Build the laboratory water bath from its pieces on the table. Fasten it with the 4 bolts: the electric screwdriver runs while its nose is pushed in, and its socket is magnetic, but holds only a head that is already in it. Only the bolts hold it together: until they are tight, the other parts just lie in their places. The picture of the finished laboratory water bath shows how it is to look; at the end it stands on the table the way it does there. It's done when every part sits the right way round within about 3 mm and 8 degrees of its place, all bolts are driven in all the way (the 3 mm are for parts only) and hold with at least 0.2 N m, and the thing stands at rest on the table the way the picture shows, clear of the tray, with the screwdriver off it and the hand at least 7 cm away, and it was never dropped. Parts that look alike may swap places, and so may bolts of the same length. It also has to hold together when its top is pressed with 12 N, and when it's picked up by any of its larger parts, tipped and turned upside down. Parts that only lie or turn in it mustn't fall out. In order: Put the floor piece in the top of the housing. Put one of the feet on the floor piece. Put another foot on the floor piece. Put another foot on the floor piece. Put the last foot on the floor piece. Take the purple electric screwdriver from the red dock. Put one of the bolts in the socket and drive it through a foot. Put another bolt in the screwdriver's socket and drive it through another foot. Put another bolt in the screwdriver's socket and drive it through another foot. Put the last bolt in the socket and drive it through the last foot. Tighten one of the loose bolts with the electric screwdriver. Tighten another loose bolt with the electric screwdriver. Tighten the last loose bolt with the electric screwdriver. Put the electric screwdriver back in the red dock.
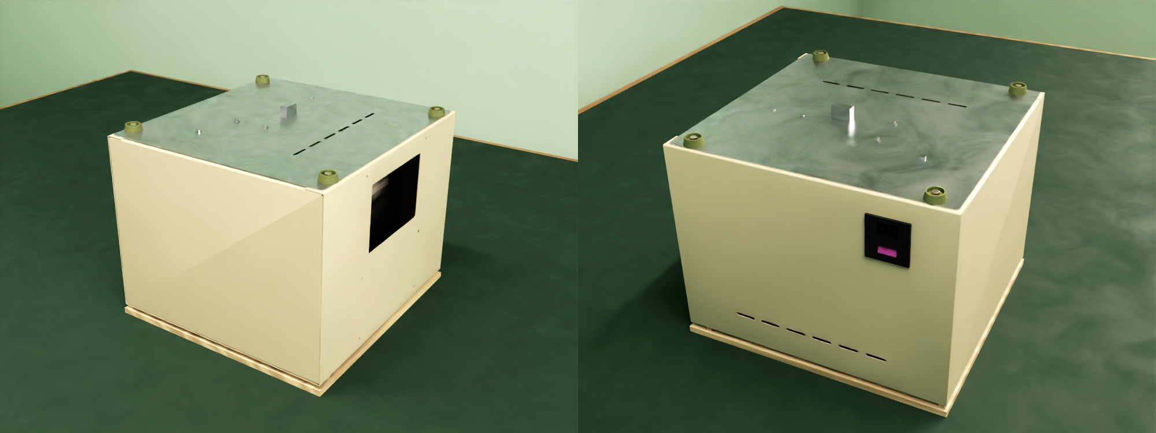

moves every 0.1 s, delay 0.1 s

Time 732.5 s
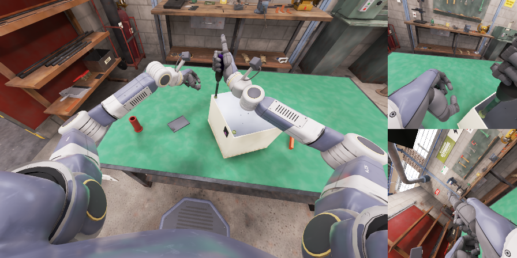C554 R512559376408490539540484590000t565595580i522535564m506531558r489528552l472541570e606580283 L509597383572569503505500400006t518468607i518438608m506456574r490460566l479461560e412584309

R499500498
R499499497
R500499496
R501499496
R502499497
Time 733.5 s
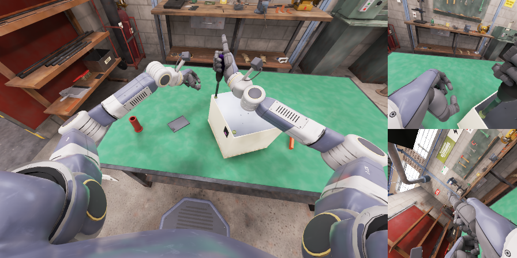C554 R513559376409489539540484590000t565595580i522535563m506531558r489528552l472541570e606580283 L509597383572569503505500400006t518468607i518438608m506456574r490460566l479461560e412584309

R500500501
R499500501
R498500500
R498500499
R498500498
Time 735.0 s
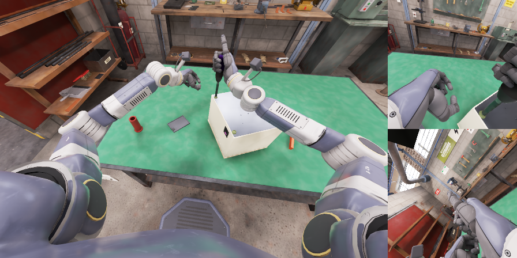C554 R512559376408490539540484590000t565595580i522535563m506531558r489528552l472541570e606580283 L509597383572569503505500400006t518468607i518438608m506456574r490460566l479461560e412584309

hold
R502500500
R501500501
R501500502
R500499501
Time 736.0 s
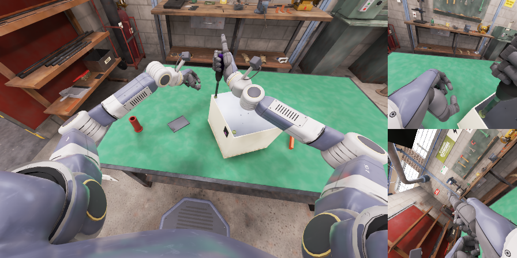C554 R512559377409490539540485590000t565595580i522535563m506531558r489528552l472541570e606579284 L509597383572569503505500400006t518468607i518438608m506456574r490460566l479461560e412584309

R500499497
R500499497
R500499497
hold
hold
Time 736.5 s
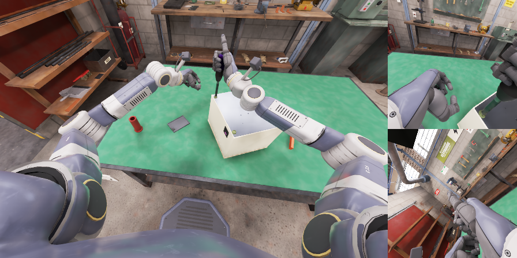C554 R512559376408490539540484590000t565595580i522535563m506531558r489528552l472541570e606580283 L509597383572569503505500400006t518468607i518438608m506456574r490460566l479461560e412584309

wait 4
R500500499
R499501499
R499502499
R499503499
R500503499
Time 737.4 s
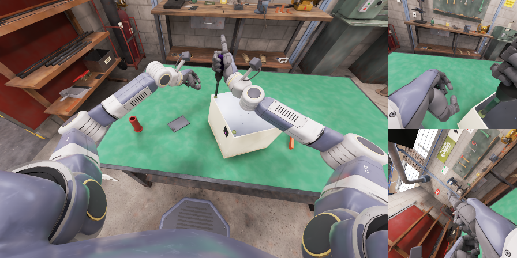C554 R512559376408490539540484590000t565595580i522535563m506531558r489528552l472541570e606580283 L509597383572569503505500400006t518468607i518438608m506456574r490460566l479461560e412584309

R500503499
R500503499
hold
hold
hold
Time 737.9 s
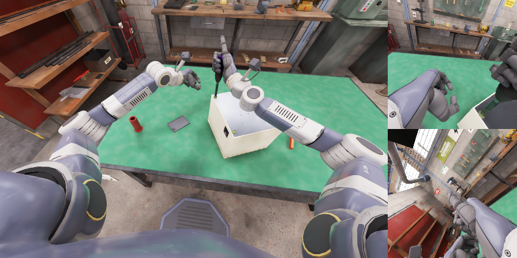C554 R512560376408490539540484590000t565595580i522535563m506531558r489528552l472541570e606580283 L509597383572569503505500400006t518468607i518438608m506456574r490460566l479461560e412584309

hold
R501502499
hold
hold
hold
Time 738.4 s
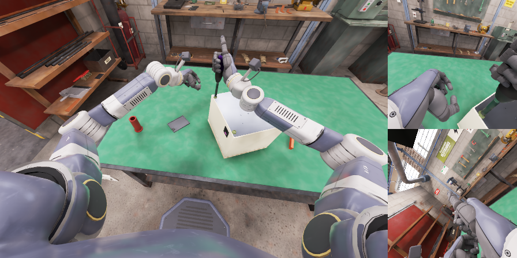C554 R512560376408490539540484590000t565595580i522535563m506531558r489528552l472541570e606580283 L509597383572569503505500400006t518468607i518438608m506456574r490460566l479461560e412584309

R500503499
hold
hold
hold
hold
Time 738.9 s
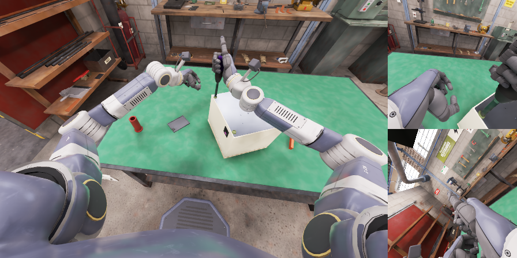C554 R512560376408490539540484590000t565595580i522535563m506531558r489528552l472541570e605581283 L509597383572569503505500400006t518468607i518438608m506456574r490460566l479461560e412584309

hold
hold
R501502499
hold
hold
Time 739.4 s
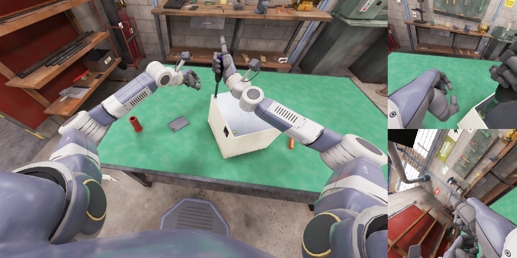C554 R512560376408490539540484590000t565595580i522535563m506531558r489528552l472541570e605581283 L509597383572569503505500400006t518468607i518438608m506456574r490460566l479461560e412584309

hold
hold
hold
hold
hold
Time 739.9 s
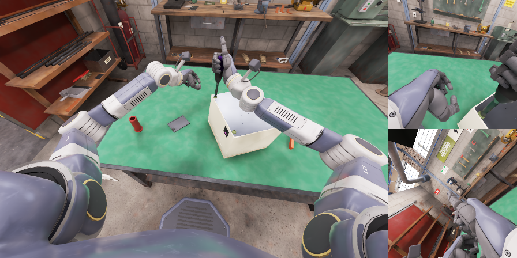C554 R512560376408490539540484590000t565595580i522535563m506531558r489528552l472541570e605581283 L509597383572569503505500400006t518468607i518438608m506456574r490460566l479461560e412584309

hold
hold
R501501499
R501499499
R501498499
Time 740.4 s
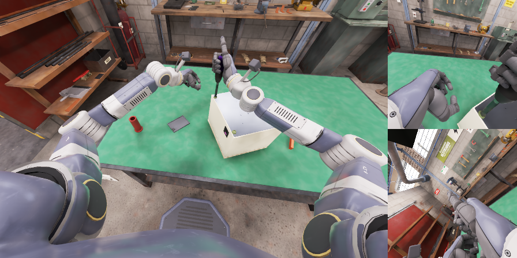C554 R512560376408490539540484590000t565595580i522535563m506531558r489528552l472541570e605581283 L509597383572569503505500400006t518468607i518438608m506456574r490460566l479461560e412584309

R501498499
hold
hold
hold
hold
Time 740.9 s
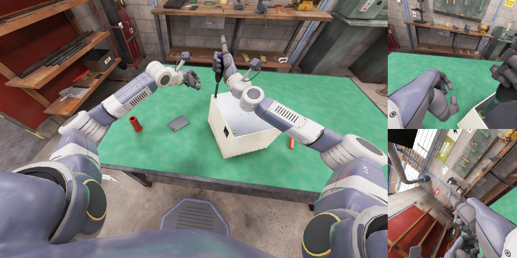C554 R512560376409489539540485590000t565595580i522535563m506531558r489528552l472541570e606581283 L509597383572569503505500400006t518468607i518438608m506456574r490460566l479461560e412584309

hold
hold
R500498499
R500496498
R500494498
R501491498
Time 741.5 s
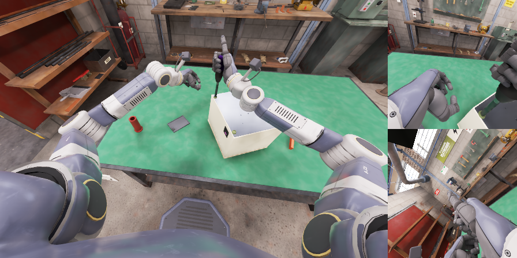C554 R512559376409489539540485590000t565595580i522535563m506531558r489528552l472541570e606581283 L509597383572569503505500400006t518468607i518438608m506456574r490460566l479461560e412584309

R500490498
R499490498
R499491499
R500491499
R500492499
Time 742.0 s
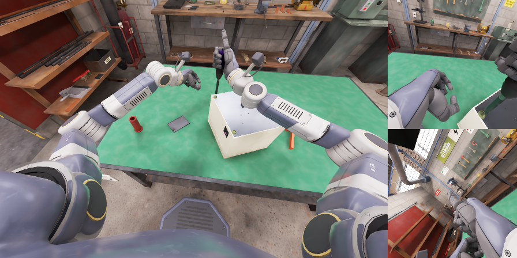C554 R512555376408489539540484590000t565595580i522535563m506531558r489528552l472541570e607576284 L509597383572569503505500400006t518468607i518438608m506456574r490460566l479461560e412584309

R500495499
hold
hold
hold
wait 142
R502499498500500500500 L500498498
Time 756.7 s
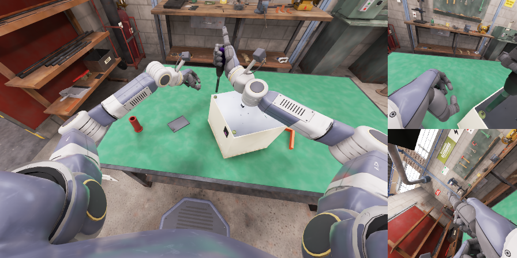C554 R512553376409489539540484590000t565595580i522535563m506531558r489528552l472541570e607573284 L509597383572569503505500400006t518468607i518438608m506456574r490460566l479461560e412584309

R508499495500501501500 L500493496500502502500
R516499492500503502500 L501491493500504504500
R523499489500505502500 L505501486501507507500
R527500488500505502500 L507514479501511510500
R523501490501504502500 L504524475502513513500
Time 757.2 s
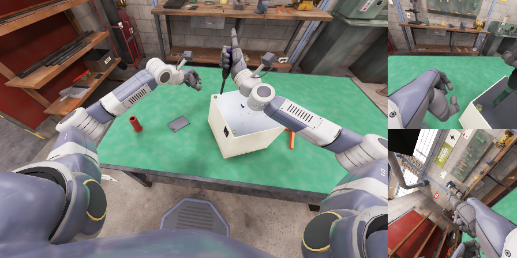C555 R520553373411486544546486588000t565595580i522535563m506531558r489528552l472541570e610575280 L510597379566575498496501400006t518468607i518438608m506456574r490460566l479461560e412581310

R515501493501503501500 L500528475502513513500e496499498
R506500496 L492530479503513513500
R500499498500500500500 L484528482504513513500
L477526485504513513500
R499499499 L473524487505513513500e484498489
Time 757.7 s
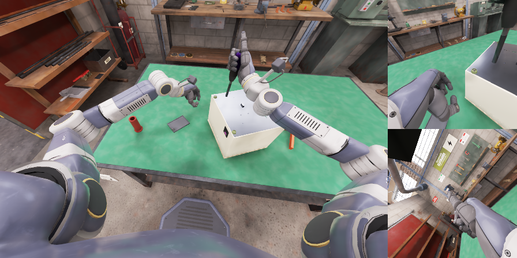C554 R526554371413484547549486586000t565595580i522535563m506531558r489528552l472541570e613579274 L505613367544589489472502404006t518468607i518438608m506456574r490460566l479461560e408581307

L470525489506513512500
L468525490506513512500
L466525491506513512500e484499485
L465525491506513512500
L466526491506513512500
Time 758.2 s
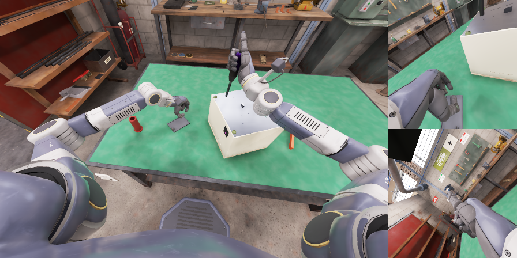C554 R526554371413483547549486586000t565595580i522535563m506531558r489528552l472541570e613579274 L486627362520598492448504415006t518468607i518438608m506456574r490460566l479461560e399582299

L469527491506513511500
L473526492505510510500e491501488
L479523494504508508500
L488519496502505505500
L495514497501502502500
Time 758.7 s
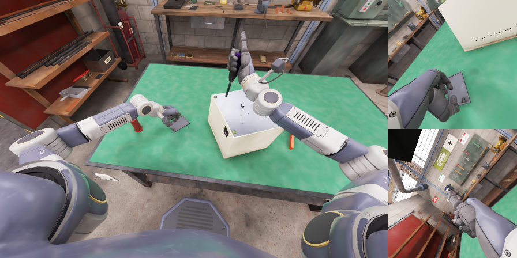C554 R526554371413483547549486586000t565595580i522535563m506531558r489528552l472541570e613580274 L471641359501600500432501427006t518468607i518438608m506456574r490460566l479461560e393583291

L498507498
L500502499
hold
hold
hold
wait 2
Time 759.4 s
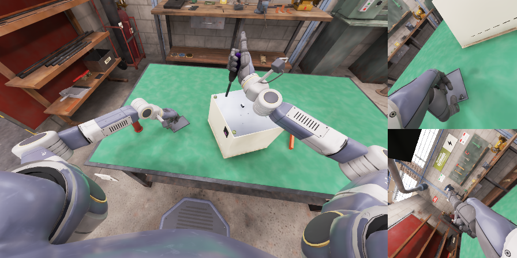C554 R526554371413483547549486586000t565595580i522535563m506531558r489528552l472541570e613580274 L471645359500600500432500427006t518468607i518438608m506456574r490460566l479461560e393585290

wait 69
L500501498500501500500t500496500i500504500
L499506494500503500500t500498499i500503499m500500499
L499511491500504500500t500496498i500504498m500500497r500500497l500500498
L500512491500504500500t500496497i501505497m500500497l501500497
L500510494t500496498m500500497r500500497
L500505497501501500500m500500497r500500497l501500497
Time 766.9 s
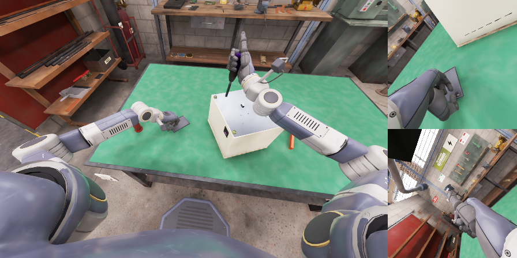C554 R526554371413483547549486586000t565595580i522535563m506531558r489528552l472541570e613580274 L471649356500600500428500431000t518464605i519443606m506456572r490460564l479461558e392586288

Lt500498500i500502500m500500497r500500497
L500499499500500500500t500498500m500500497r500500497l500500498
Lt500498500i500502500m500500497r500500497l500500498
L500499499t500497500i500502500m500500497l500500498
Li500502500m500500497r499499498l500499498
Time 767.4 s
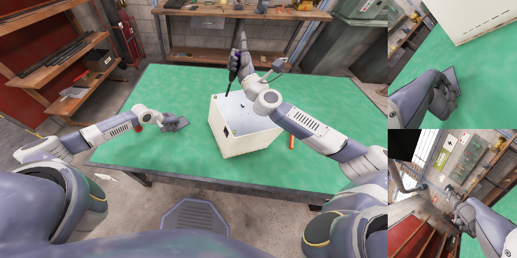C554 R526554371413483547549486586000t565595580i522535563m506531558r489528552l472541570e613580274 L470650356500600500427500431000t518460604i519446606m506456567r491460560l479461554e392587288

L500501499t500497499i500503500m500500497r499499498
L500503499m500499498l500499499
L500504499t500497499r500499499l500499499
L500504499i501503499m500499499e501499502
L499503499t501496499r500499499l500499499
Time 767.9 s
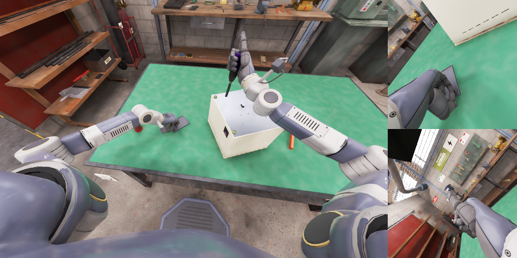C554 R526554371413483547549486586000t565595580i522535563m506531558r489528552l472541570e613580274 L470651356500600500427500431000t518459605i519447607m506456563r490459557l479460552e392588288

L499503499i501504498r500499499
L500504498r500499499
L500504499t500496498r500499499
hold
L500499499
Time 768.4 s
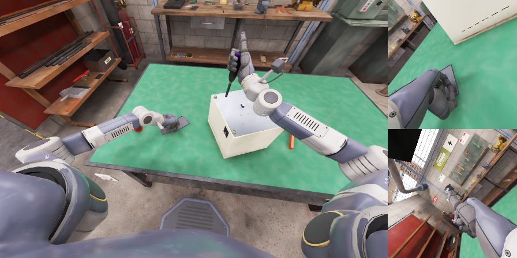C554 R526554371413483547549486586000t565595580i522535563m506531558r489528552l472541570e613580274 L470653356501600501427501431000t518459605i520448606m506455562r490458556l478459551e393588288

hold
hold
hold
hold
hold
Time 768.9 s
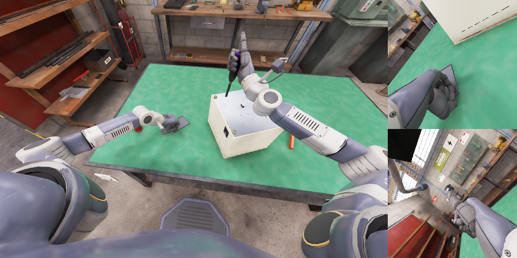C554 R526554371413483547549486586000t565595580i522535563m506531558r489528552l472541570e613580274 L470653356500600500427500431000t518459605i520448606m506455562r490457556l478459551e393588288

hold
hold
L500500500
L501501501
L503501502
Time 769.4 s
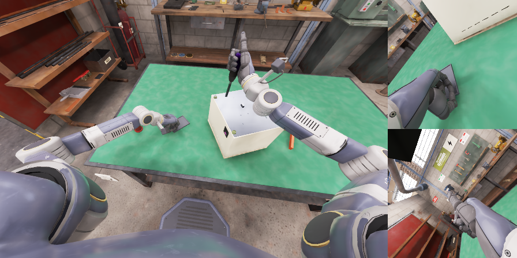C554 R526554371413483547549486586000t565595580i522535563m506531558r489528552l472541570e613580274 L470653356500600500427500431000t518459605i520448606m506455562r490457556l478459551e393588288

L504501502499499500500i500503499
L504501502499498500500i500504499
L504501503500497500500
L503501503501494500500
L502501502500490500500
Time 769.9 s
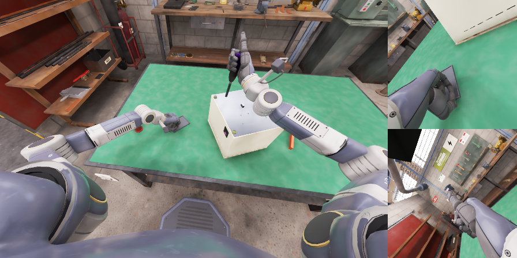C554 R526554371413483547549486586000t565595580i522535563m506531558r489528552l472541570e613580274 L472653358500600500429500429000t517459605i519448607m506455562r490457556l478459551e394589290

L503501501500487500500
L503501501500484500500
L503501502500482500500
L503501502500481500500
L503501502500481501500e513515501
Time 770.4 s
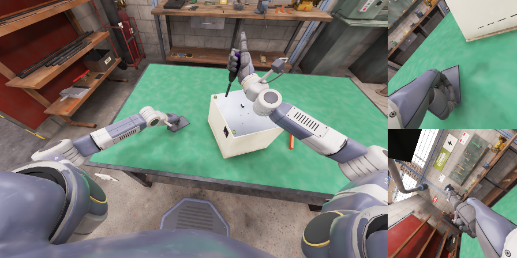C554 R526554371413483547549486586000t565595580i522535563m506531558r489528552l472541570e613580274 L473653359501600500450500414000t517459605i519448607m506455562r490457556l478459551e397594289

L502501503500481501500
L501501503500481500500
L501501503500480500500
L501501503500480500500e515510506
L500501503501481500500
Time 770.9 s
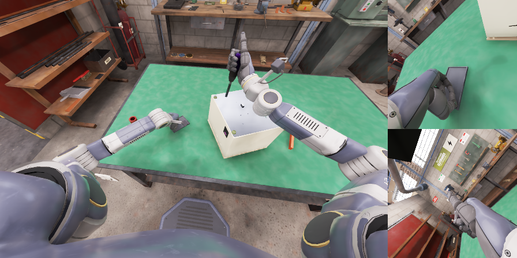C554 R526554371413483547549486586000t565595580i522535563m506531558r489528552l472541570e613580274 L474653361501600499483499401000t517459605i519448607m506455562r490457556l478459551e405602289

L500501503500481501500
L500501502500481501500
L499501502500482500500
L499502502500484500500
L499502501500488500500e511500508
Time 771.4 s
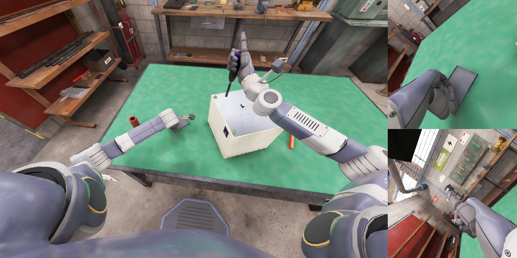C554 R526554371413483547549486586000t565595580i522535563m506531558r489528552l472541570e613580274 L474653363501600500518500402000t517459605i519448607m506455562r490457556l478459551e412606292

L499502501500491500500
L499502501500495501500
hold
L500502499500499500500
hold
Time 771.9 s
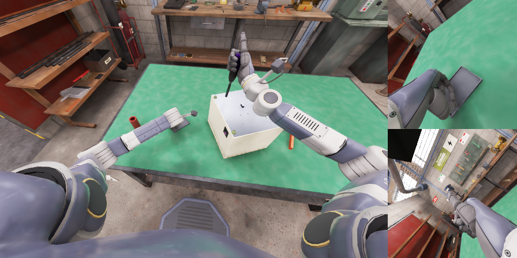C554 R526554371413483547549486586000t565595580i522535563m506531558r489528552l472541570e613580274 L474653364500600500531500405000t517459605i519448607m506455562r490457556l478459551e416606295

hold
hold
hold
L500500498
L500497498
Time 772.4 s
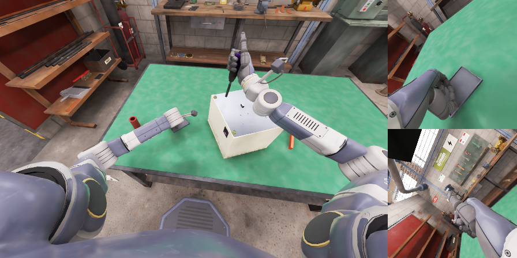C554 R526554371413483547549486586000t565595580i522535563m506531558r489528552l472541570e613580274 L474653364500600500532500405000t517459605i519448607m506455562r490457556l478459551e416607295

L500493499t501498499i500501499m500500502r500501502l500501501
L500489499t501502500i500497500m500501507r500501504l501502506
L501486499t501509502i499490500m500500507r500502508l501502505
L501485499t500509501i499491501m500501509r500501505
L500490499l500500502
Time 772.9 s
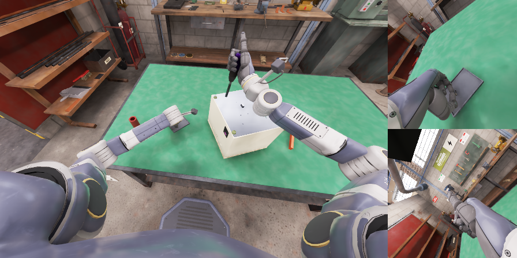C554 R526554371413483547549486586000t565595580i522535563m506531558r489528552l472541570e613580274 L474649364500600500532500405000t518462606i519444607m506456568r490459560l479461555e416606295

Lr500500502l500500502
hold
Lm500500501r500500502l500500502
Lr500500502l500500502
hold
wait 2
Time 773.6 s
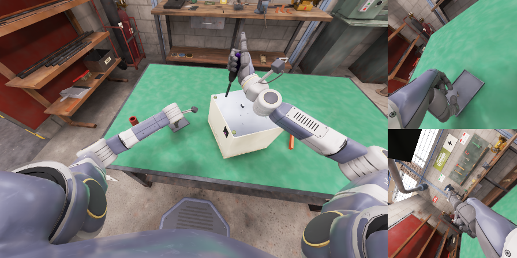C554 R526554371413483547549486586000t565595580i522535563m506531558r489528552l472541570e613580274 L474647364500600500532500405006t518468607i518438608m506457574r490460566l479461560e416605296

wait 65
L499494500500503500500
R499500498 L498487500500506500500
L498477500500510499500e489489503
L498469500500514499500
R499499499 L498463500500516499500
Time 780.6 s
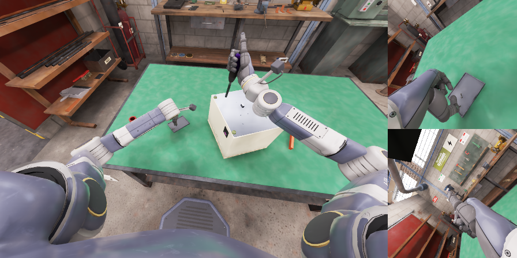C554 R526554371413483547549486586000t565595580i522535563m506531558r489528552l472541570e613580274 L473640364501600500521500402006t518468607i518438608m506457574r490460566l479461560e413603296

L499459501500518499500e485480506
L500458501500519499500
L499458500500518499500
L499459500500518499500e489478505
L499460499500518499500
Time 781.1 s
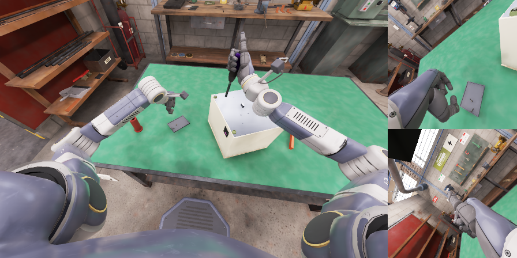C554 R526554371413483547549486586000t565595580i522535563m506531558r489528552l472541570e613580274 L473617365502600499487500401006t518468607i518438608m506457574r490460566l479461560e405592299

L499466500499519499500
L499473500499519499500
L498482500500518498500
L498491499500518498500
L498500499499518499500e497499498
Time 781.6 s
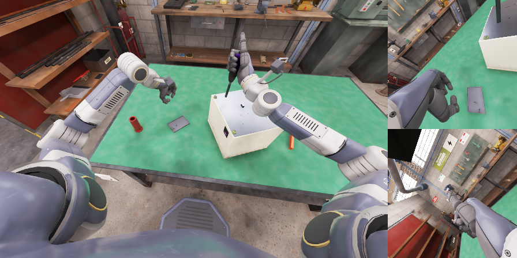C554 R526554371413483547549486586000t565595580i522535563m506531558r489528552l472541570e613580274 L473603365504600498453500412006t518468607i518438608m506457574r490460566l479461560e401584300

L499508500499518499500
L500518500500519499500
L500527499500519499500
L499534499499518500500
L499538499499518500500
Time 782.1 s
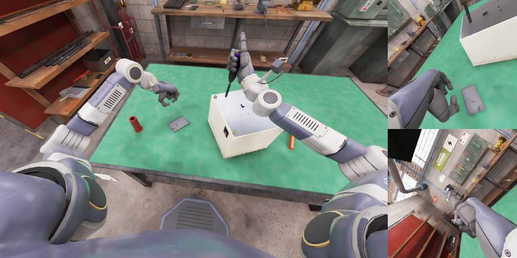C554 R526554371413483547549486586000t565595580i522535563m506531558r489528552l472541570e613580274 L472612366504600495425500434006t518468607i518438608m506457574r490460566l479461560e401588298

L501540499500519499500e508513497
L501540498500519499500
L500539498500518500500
L499539499500518500500
L499534499500516499500
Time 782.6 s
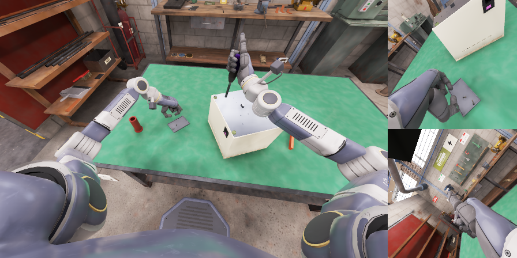C554 R526555371413483547549486586000t565595580i522535563m506531558r489528552l472541570e613581274 L472635365503600493407500463006t518468607i518438608m506457574r490460566l479461560e406596297

L499528499500514499500
L499521500500510500500
L499515500500507500500
L499507499500504500500
L500501499
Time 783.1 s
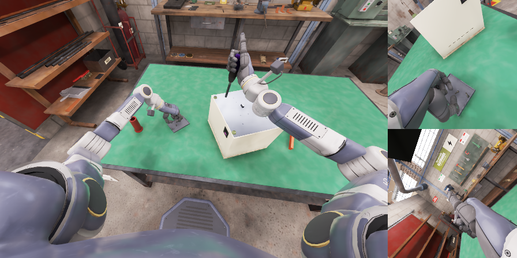C554 R526555371413483547549486586000t565595580i522535563m506531558r489528552l472541570e613581274 L472648366502600491401501483006t518468607i518438608m506457574r490460566l479461560e412599299

hold
hold
L500499499
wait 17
L500500499
L501502499
L502504499
L502505499e501499503
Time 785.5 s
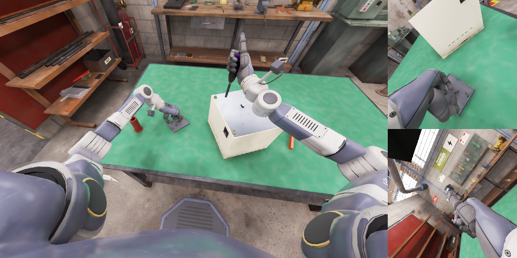C554 R526555371413483547549486586000t565595580i522535563m506531558r489528552l472541570e613581274 L472648366502600491401501483006t518468607i518438608m506457574r490460566l479461560e412599299

L502505499
L502505499
L502505499
L502505499
L503505499
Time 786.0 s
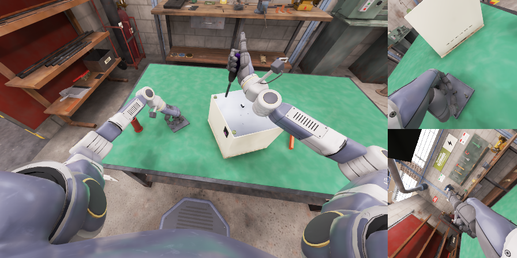C554 R526554371413483547549486586000t565595580i522535563m506531558r489528552l472541570e613580274 L473651366502600491401501483006t518468607i518438608m506457574r490460566l479461560e413599300

L502505498
L500504498
L499504499
L500505499
L501505499
